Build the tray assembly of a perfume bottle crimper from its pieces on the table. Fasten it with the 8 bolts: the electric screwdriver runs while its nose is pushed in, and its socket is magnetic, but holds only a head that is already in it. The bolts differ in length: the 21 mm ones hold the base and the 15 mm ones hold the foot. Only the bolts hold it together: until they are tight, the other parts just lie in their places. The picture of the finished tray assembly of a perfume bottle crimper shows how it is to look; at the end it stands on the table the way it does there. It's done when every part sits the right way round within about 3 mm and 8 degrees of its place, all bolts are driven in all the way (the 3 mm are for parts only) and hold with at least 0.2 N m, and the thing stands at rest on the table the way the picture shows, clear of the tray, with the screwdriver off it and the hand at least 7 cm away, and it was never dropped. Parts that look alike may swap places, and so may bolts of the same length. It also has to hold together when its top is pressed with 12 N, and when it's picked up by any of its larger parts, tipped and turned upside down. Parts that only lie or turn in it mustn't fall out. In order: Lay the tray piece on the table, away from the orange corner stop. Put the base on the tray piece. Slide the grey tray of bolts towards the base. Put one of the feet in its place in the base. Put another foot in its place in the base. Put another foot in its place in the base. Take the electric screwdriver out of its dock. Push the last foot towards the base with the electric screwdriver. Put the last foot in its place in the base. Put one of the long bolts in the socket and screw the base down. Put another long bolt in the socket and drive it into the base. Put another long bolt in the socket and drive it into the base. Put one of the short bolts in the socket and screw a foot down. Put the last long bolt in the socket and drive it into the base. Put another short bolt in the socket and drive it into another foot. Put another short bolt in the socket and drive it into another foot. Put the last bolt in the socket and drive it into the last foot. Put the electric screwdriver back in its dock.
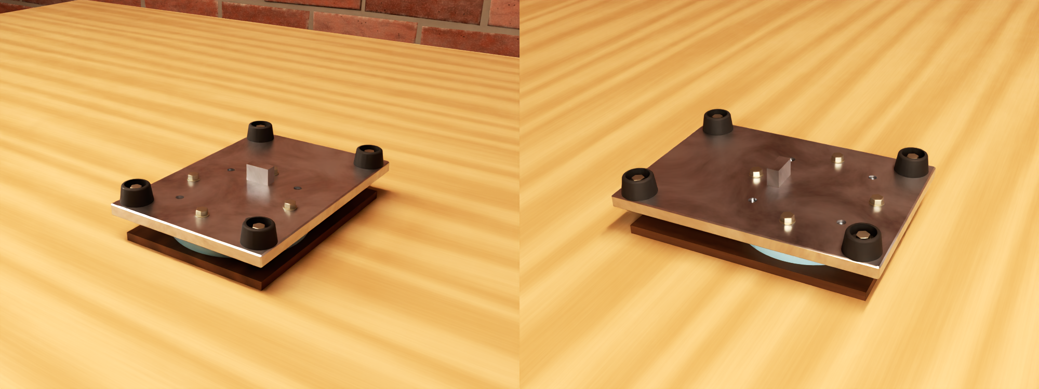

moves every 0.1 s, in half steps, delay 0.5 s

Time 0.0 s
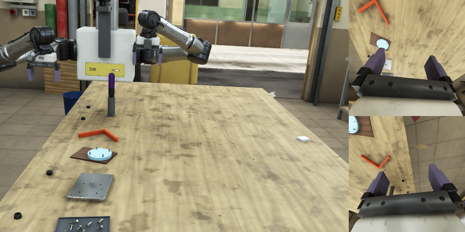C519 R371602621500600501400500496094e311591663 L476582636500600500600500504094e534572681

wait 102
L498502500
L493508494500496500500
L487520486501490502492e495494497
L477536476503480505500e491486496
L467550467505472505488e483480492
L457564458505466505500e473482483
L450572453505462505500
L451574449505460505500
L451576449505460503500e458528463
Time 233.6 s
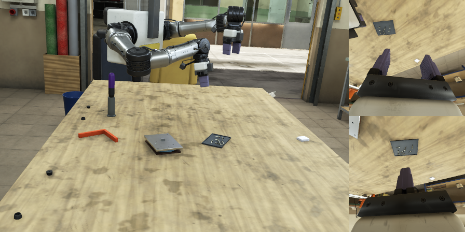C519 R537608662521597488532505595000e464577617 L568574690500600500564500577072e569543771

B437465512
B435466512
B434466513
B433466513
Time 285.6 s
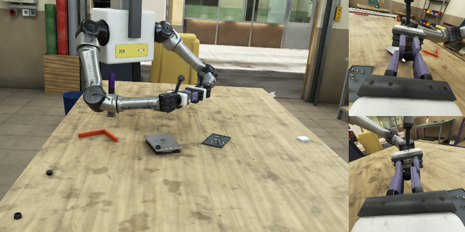C519 R523622675550501586586500449020e420628651 L524625675449500414414499551035e559621797

R491500485 L530500555
R494502484498498501500 L526500546
R497506481490498506500 L518500529e488504532
R498516467478496513500 L511500515
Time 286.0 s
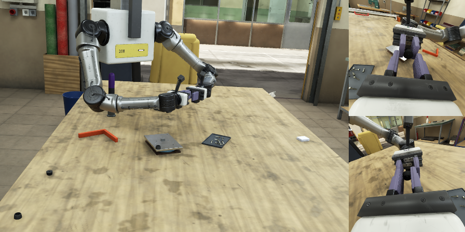C519 R523622674551501586586500449020e420628651 L526625679449500414414499551035e559620802

R495528445464494520500 L503500505
R493538428453492525500
R495542420446492528500
R494544418443492529500
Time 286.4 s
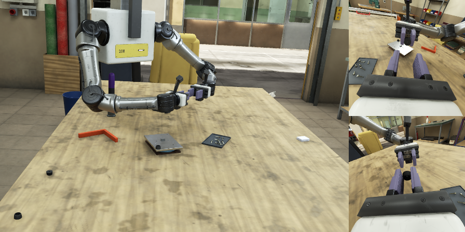C519 R522623671550502587587500450020e419626649 L532625689449500414414499551035e557619812

R492544416441492529500e528426464
R492542416442490527500
R493540414442490527500
R494540416442492527500
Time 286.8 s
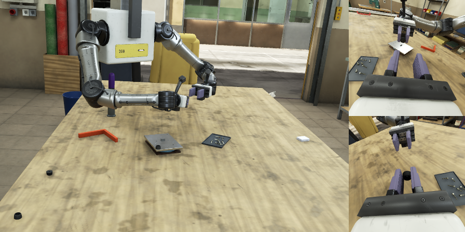C519 R521629659543533584589501454020e422615640 L532625690449500414414499551035e557619812

R494538416440492524500
R495536414439490522500
R493536412439490522500
R495538420446492520500
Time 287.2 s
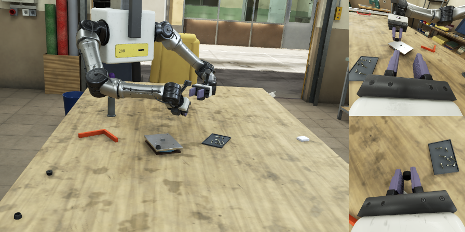C519 R519638641527572564592501460020e428601634 L532625690449500414414499551035e556619812

R497546437455494514500
R498546458469496509500
R498538483
R500526498
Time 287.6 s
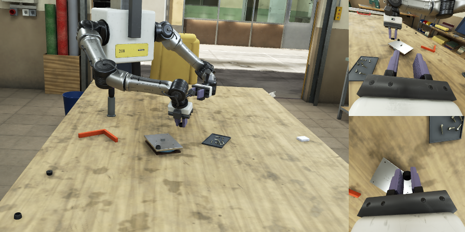C519 R517645623509596528594501465020e436592634 L532625690449500414414499551035e556619812

hold
hold
R500500502
hold
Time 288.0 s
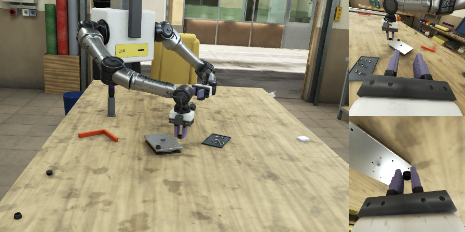C519 R516654611499600500595501468020e441592637 L532625690449500414414499551035e556619812

hold
hold
hold
hold
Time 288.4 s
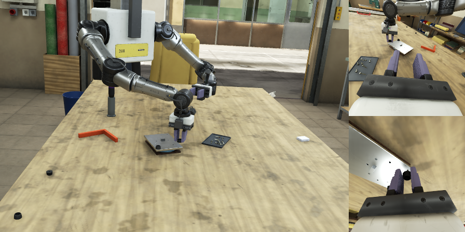C519 R517656612499600500595501469020e441593637 L532625690449500414414499551035e556619812

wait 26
R500504500
R500510498
R500516498500498500500
R500520498
R500518498
R500512498
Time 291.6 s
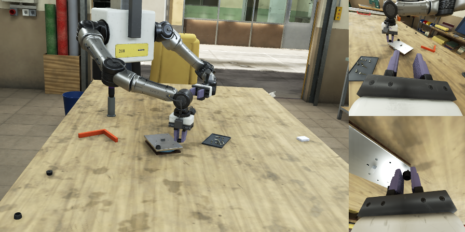C519 R516656612499600500595501469020e441593637 L532625690449500414414499551035e556619812

hold
hold
hold
hold
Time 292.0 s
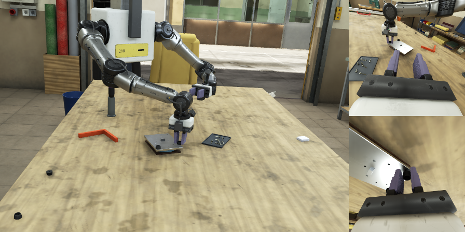C519 R517660611499600500595501469020e442595639 L532625690449500414414499551035e556619812

hold
hold
hold
hold
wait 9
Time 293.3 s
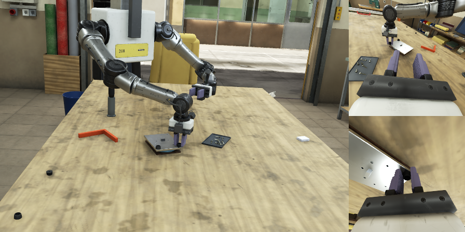C519 R517661611499600500595501469020e442595639 L532625690449500414414499551035e556619812

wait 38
R500500500500500500515
R500500500500500500511
hold
hold
hold
hold
hold
R500494500
R500484500e496486491
R500468500
R500456500
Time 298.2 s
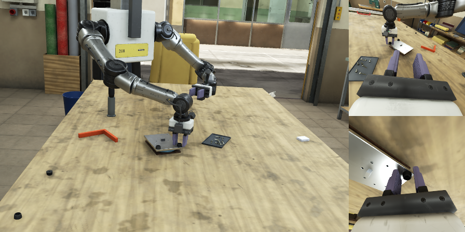C519 R517661611499600500595501469031e442595639 L532625690449500414414499551035e556619812

R500460500
R500472500500500500504
R493486496500504500500
R482494491502510500500
R460500478502522499500
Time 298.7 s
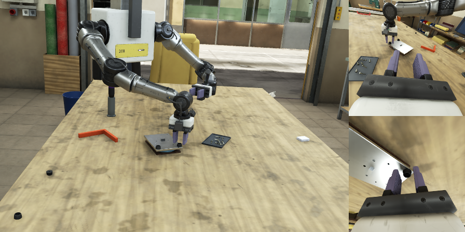C519 R517656611499600500595501469031e441592636 L532625690449500414414499551035e557619812

R440502467505534497507
R420504457507544498500
R409504453507550498500
R405502452505552495500e406500473
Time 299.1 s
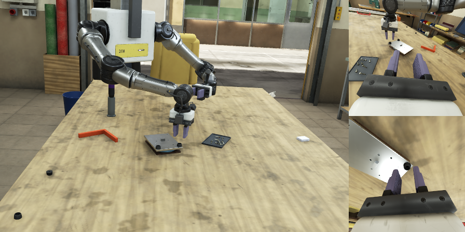C519 R516651611499600500595501467031e438590634 L533625690449500414414499551035e557619812

R405500452506552493500
R407500450506552493500
R409502451506552493500
R409504451506552493500
